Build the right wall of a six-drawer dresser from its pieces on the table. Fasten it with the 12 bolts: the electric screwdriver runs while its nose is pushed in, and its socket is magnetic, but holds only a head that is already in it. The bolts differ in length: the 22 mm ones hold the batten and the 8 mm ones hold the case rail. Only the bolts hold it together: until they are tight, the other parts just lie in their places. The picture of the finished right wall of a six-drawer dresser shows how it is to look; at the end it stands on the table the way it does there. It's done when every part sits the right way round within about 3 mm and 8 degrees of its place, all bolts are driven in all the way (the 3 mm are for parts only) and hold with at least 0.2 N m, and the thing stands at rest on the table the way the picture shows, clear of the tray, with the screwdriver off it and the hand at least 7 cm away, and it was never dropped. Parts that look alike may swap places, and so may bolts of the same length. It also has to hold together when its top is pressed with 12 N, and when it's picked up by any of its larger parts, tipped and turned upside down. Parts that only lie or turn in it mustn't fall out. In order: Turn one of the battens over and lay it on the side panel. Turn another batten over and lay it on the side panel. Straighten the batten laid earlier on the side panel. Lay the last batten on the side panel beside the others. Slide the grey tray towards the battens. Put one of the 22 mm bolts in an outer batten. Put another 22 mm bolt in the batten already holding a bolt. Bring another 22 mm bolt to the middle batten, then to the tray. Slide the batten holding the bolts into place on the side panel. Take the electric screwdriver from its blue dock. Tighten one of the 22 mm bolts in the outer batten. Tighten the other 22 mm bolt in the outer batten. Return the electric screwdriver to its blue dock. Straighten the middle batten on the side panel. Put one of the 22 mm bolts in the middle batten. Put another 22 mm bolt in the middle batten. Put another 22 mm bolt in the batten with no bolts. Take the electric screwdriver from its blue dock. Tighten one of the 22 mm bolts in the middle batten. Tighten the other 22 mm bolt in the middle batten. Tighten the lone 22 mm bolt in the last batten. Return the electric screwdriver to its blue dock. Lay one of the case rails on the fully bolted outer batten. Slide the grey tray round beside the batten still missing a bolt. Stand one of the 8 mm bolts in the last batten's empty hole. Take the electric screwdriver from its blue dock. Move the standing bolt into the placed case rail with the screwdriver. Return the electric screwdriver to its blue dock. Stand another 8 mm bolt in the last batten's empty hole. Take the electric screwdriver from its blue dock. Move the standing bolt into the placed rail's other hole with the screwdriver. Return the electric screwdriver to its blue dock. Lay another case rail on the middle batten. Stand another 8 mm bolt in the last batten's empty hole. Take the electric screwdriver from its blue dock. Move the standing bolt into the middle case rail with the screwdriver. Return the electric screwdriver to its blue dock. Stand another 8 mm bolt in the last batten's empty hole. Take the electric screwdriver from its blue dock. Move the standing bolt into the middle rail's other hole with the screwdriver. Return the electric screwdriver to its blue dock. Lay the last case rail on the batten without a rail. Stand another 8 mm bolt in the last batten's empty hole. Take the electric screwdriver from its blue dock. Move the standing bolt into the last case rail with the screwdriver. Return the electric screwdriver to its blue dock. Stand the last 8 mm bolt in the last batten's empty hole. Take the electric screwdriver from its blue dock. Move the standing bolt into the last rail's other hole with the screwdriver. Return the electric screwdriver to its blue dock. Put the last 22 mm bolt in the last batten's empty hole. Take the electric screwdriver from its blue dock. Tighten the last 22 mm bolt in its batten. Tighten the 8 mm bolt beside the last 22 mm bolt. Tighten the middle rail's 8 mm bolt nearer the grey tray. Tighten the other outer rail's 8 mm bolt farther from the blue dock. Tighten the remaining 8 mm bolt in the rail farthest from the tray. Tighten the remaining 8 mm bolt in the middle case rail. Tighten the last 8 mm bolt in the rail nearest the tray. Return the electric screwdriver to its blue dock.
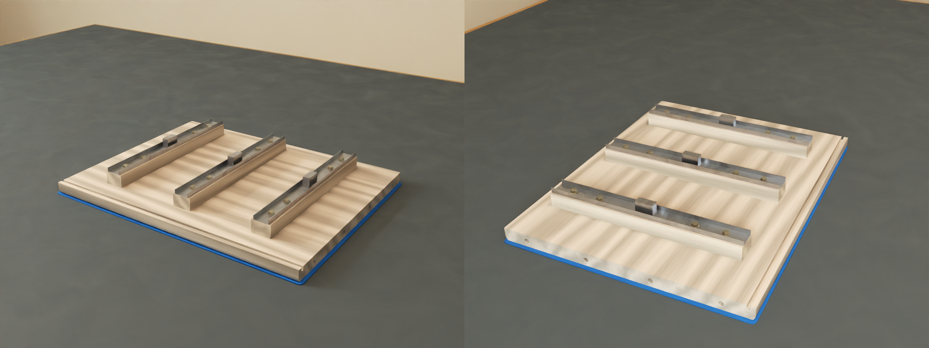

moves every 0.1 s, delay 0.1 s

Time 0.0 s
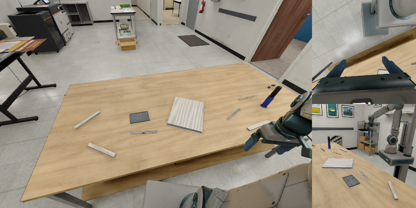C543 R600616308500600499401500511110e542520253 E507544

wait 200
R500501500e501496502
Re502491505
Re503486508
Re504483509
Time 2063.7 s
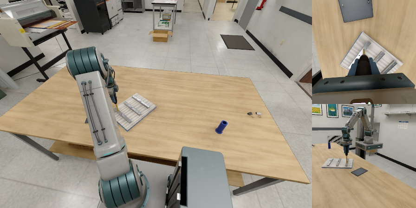C546 R425657408499600499500501600029e446550338 E420547

hold
hold
hold
hold
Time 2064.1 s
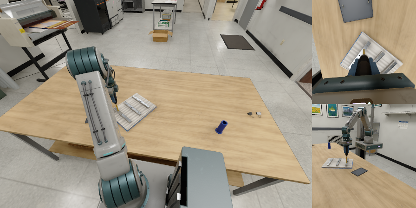C546 R425657408499600499500501600029e446550338 E420547

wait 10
R500499500500497500500
R499500501500490500500
R499500501500484500500
R500500500500482500500
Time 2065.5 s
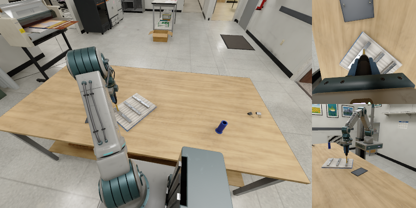C546 R424657408500600499495501600029e446550339 E420547

R501500499501481501500
R500499500501481501500
R499499501500482500500
R500500500500482500500
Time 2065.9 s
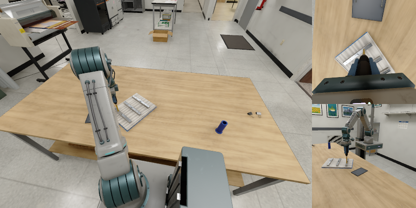C546 R424658408499600499469501595029e448550339 E420547

R500501500501482500500
R500499501501481500500
R499500502500482500500
R500500501500482500500
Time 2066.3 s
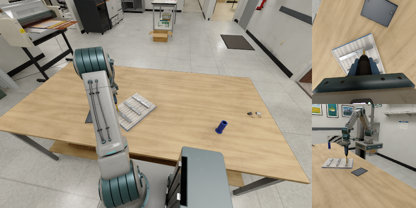C546 R424658409500600499443501582029e451550341 E420547

R501500500501482501500
R500500500501481501500
R499500501500481500500
R498500501500482500500
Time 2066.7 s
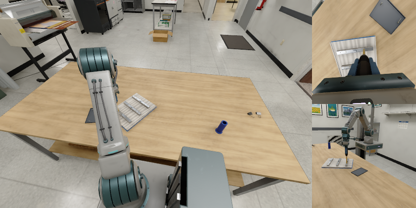C546 R424658409500600499423501564029e453551342 E420547

R499500500501485500500
R500500500501491501500
hold
hold
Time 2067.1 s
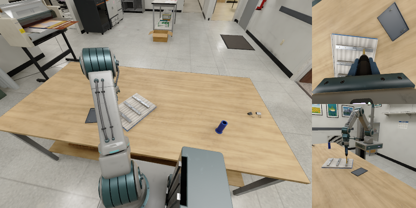C546 R424658409500600499413501550029e454551342 E420547

hold
Re478499492
hold
hold
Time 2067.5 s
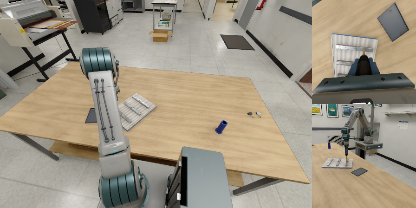C546 R424658409499600498413500550029e451550341 E420547

hold
hold
hold
hold
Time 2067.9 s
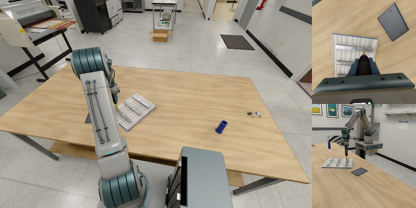C546 R424658409500600498413501550029e448550340 E420547

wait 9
R499499500
R499498500
R500496500
R500494500
R500492501
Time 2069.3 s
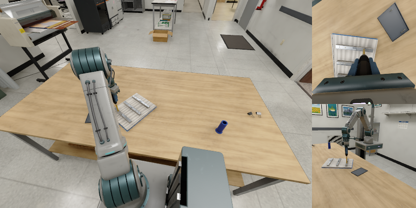C546 R424657409500600499413501550029e448550339 E420547

R499491501
R497491505
R495492509
R493495513
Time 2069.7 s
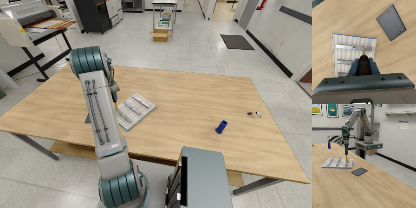C546 R423654410499600499413500550029e448550339 E420547

R492496515
R493498513
R495498509
R497500504
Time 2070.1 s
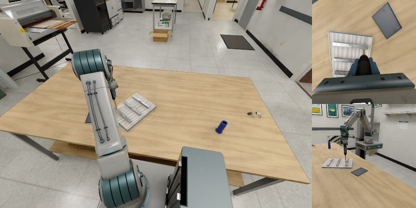C546 R420653415500600499413500550029e447553342 E420547

hold
hold
hold
hold
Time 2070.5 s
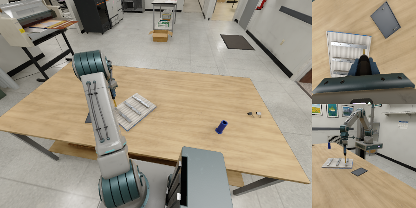C546 R420653416500600499413500550029e446554342 E420547

hold
hold
hold
hold
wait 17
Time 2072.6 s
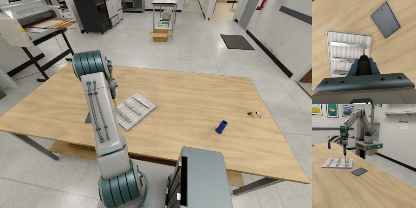C546 R420653416500600499413500550029e446554342 E420547

hold
hold
hold
hold
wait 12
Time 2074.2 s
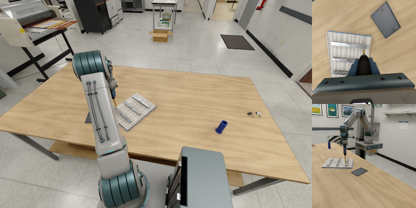C546 R420653416500600499413500550029e446554342 E420547

hold
hold
hold
hold
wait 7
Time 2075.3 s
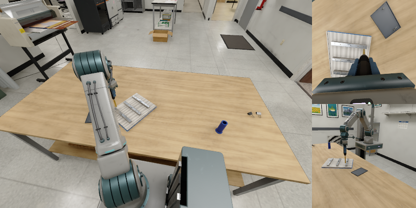C546 R420653416500600499413500550029e446554342 E420547

hold
hold
hold
hold
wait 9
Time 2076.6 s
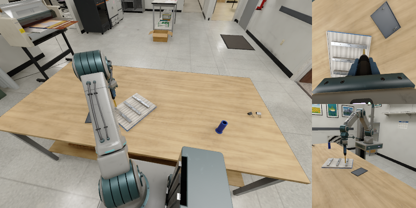C546 R420653416500600499413500550029e446554342 E420547

hold
hold
hold
hold
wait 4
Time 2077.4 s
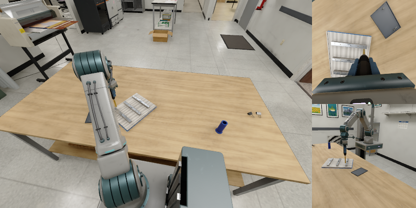C546 R420653416500600499413500550029e446554342 E420547

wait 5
R499500498
R499501496
R498501495
R498501495
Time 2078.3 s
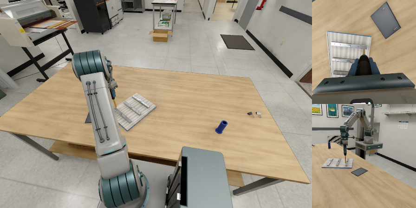C546 R419654415499600499413500550029e446553342 E420547

R498502495
R499502496
R499501498
R500501499
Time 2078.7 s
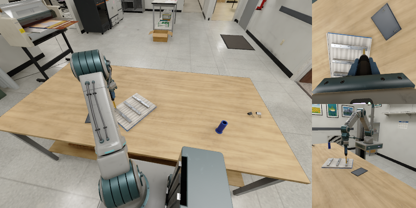C546 R419655414500600499413500550029e446553341 E420547

R500501500
R500501500
R500501500
R500501499
